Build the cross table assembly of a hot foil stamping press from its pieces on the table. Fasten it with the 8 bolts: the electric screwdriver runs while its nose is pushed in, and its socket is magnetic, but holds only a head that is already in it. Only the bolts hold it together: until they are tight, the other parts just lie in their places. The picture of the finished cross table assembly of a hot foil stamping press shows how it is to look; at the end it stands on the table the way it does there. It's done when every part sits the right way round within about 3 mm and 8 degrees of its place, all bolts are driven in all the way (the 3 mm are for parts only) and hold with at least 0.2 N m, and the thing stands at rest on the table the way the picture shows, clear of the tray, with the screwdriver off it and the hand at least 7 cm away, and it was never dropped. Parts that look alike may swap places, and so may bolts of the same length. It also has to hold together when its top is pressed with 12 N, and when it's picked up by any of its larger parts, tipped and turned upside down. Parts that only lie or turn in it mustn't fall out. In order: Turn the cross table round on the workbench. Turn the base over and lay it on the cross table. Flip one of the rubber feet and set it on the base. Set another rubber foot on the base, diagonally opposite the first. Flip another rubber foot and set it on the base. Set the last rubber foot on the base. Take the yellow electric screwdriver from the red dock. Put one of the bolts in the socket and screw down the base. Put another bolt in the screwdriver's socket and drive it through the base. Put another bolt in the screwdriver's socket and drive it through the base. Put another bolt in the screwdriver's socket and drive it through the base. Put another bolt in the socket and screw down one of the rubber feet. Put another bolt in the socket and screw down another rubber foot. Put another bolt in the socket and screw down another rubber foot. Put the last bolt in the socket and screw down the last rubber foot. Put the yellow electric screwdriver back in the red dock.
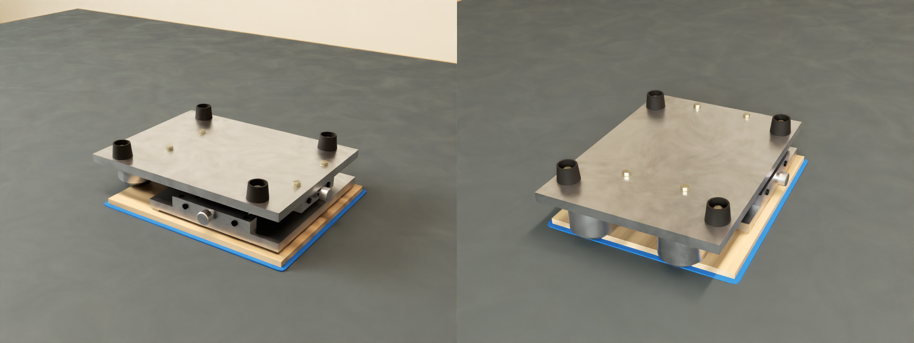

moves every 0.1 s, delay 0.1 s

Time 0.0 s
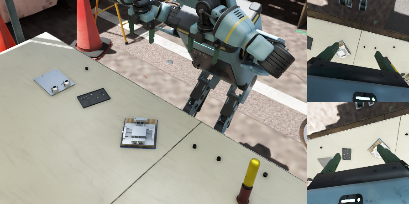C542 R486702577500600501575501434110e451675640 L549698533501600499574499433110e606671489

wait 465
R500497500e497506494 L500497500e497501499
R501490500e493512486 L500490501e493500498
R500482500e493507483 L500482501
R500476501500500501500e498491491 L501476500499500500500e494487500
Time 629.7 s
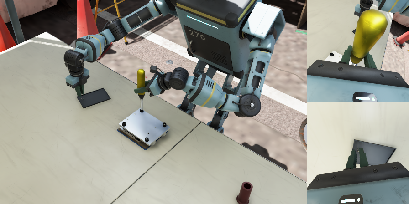C542 R408779568500600500559501581011e451724632 L481742536420551532538501593035e597741507

hold
hold
Le499505504
L500504499
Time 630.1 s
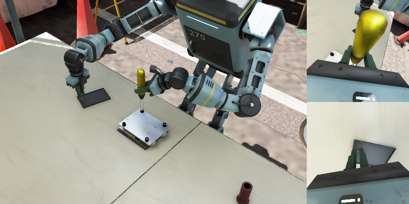C542 R408779568500600500558501581011e451724632 L481742536420551532538501593035e597741507

hold
hold
L500504499
hold
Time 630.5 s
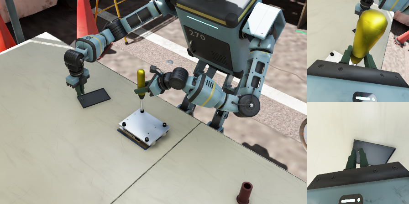C542 R408779568500600500559501581011e451725632 L481742536420551532538501593035e597742508

L500505500
hold
hold
hold
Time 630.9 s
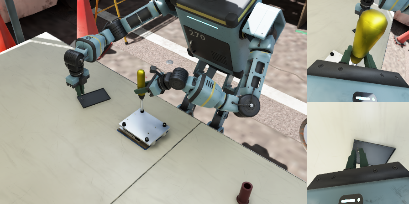C542 R408779568500600500559501581011e451725632 L481743536420551532538501593035e597742508

L500504499
hold
hold
L500505499
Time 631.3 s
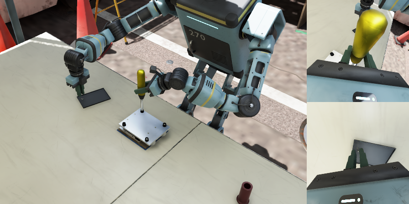C542 R408779568500600500559501581011e451725632 L481743536420551532538501593035e597742508

hold
hold
hold
hold
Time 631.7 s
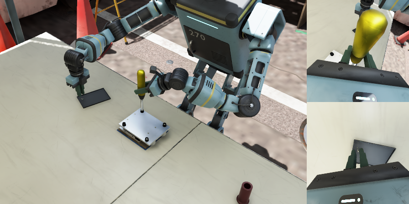C542 R408779568500600500559501581011e451725632 L481743536420551532538501593035e597742508

L500505500
hold
R500501500500500500505
R502502498
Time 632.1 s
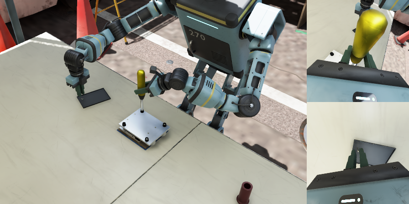C542 R408779568500600500558501581011e451725632 L481743536420551532538501593035e597743508

R503504497501500500497
R505510495 L500505499
R505514494
R503514496
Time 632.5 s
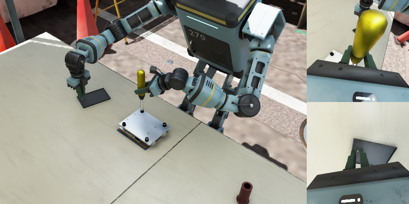C542 R410782566500600500559500581013e452726630 L481743536420551532538501593035e597743508

R501510498
hold
R500502499
R500502499500500500493 L500505499
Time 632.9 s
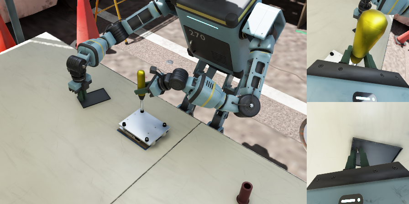C542 R410785565500600500559500581013e453727630 L481743536420551532538501593035e597743508

hold
hold
hold
L500505500
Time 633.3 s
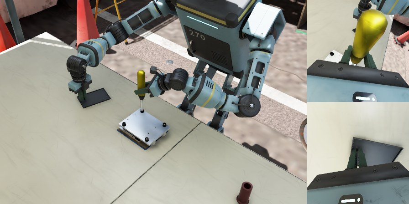C542 R410785565499600500559500581006e453727629 L481744536420551532538501593035e597743508

R501501500500500500497
R501500501
R503500501 L500505499
R504500502500500499506
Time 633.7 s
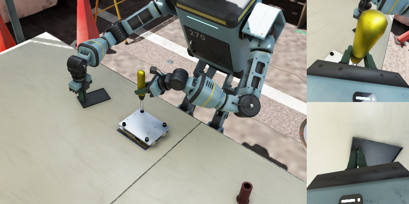C542 R411785565499600500558500581006e453727630 L481744536420551532538501593035e597743508

R505501502
R504501501
hold
R500501500500500500514 L500505500500501499500
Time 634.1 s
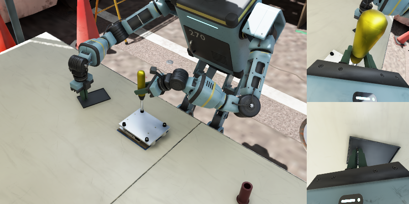C542 R412785566500600500559500581006e453728632 L481744536420551531537501593035e597743508

R500501500500500500505
R500499500
R499496500
R498493500
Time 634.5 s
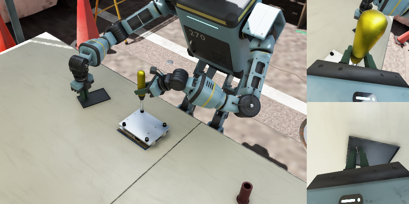C542 R413785566500600500559500581011e453728632 L481744536420551532538501593035e597743508

R496489502
R494487504
R494489505
R495494504
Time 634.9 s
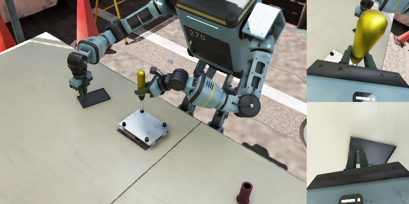C542 R411780567500600500559500581011e451726633 L481744536420551532538501593035e597743508

R497497502
hold
hold
hold
